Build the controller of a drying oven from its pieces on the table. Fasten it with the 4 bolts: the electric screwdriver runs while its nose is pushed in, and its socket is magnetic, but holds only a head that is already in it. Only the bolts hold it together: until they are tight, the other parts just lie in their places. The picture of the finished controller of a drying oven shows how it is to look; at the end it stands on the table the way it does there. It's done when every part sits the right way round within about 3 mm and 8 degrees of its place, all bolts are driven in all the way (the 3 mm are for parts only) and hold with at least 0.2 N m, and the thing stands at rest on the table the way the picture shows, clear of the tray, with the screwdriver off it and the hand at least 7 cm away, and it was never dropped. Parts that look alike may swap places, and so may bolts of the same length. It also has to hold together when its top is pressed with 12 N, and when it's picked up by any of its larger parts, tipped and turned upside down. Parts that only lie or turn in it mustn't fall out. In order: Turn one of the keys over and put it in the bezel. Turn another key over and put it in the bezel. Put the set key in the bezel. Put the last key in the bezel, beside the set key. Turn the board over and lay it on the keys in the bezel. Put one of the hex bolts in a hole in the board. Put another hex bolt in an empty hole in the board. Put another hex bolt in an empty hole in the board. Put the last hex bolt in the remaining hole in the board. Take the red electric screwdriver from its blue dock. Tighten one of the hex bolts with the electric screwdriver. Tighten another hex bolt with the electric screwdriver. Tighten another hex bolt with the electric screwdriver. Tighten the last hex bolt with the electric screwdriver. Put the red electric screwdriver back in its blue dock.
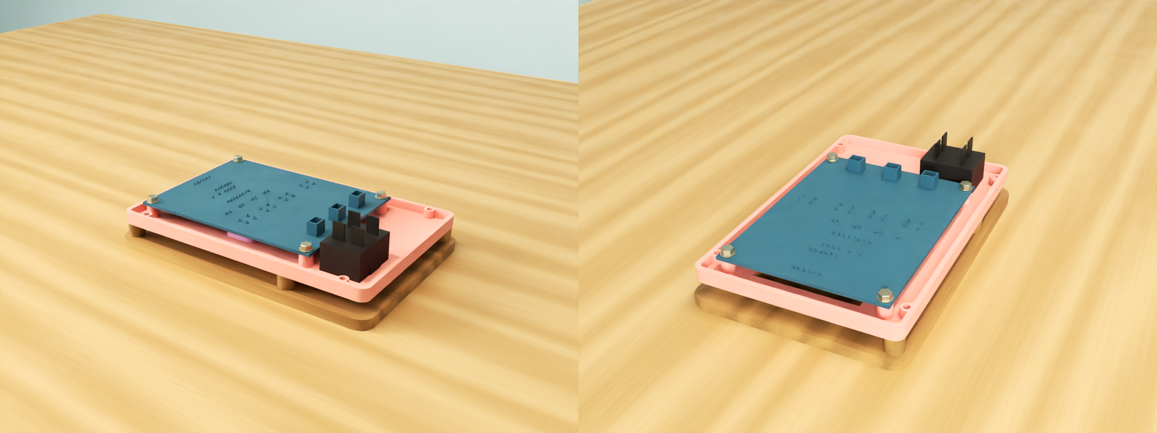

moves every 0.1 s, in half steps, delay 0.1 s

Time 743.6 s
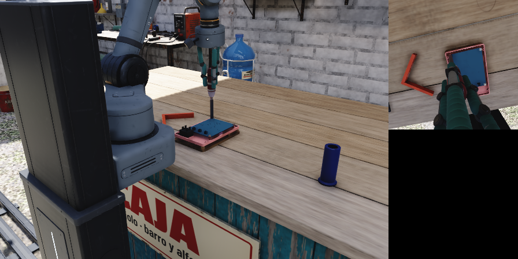C523 R514580540504599512598499479030e474489492

R493506467514500497500
R494506466517500497500
R493510465520500497500
R493510467517500497500
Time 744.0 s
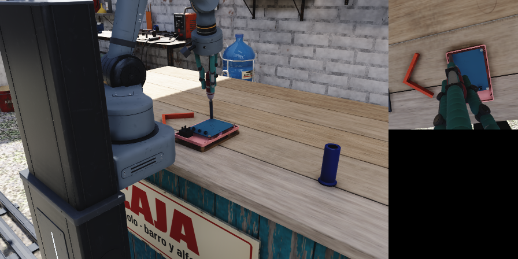C523 R513581533507595529598499479030e467484480

R492510472517500497500
R492510475514500497500
R493508476513500499500
R497506483506500500500
